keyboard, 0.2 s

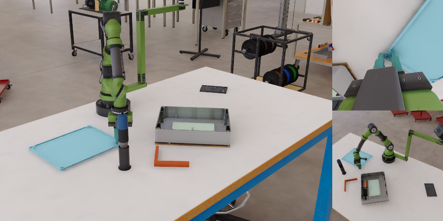R -182 781 1531, 0 100 0, -100 0 0, 23. Camera 803, 0 39 92, 100 0 0

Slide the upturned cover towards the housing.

> d18 f1 s8 e2 x3
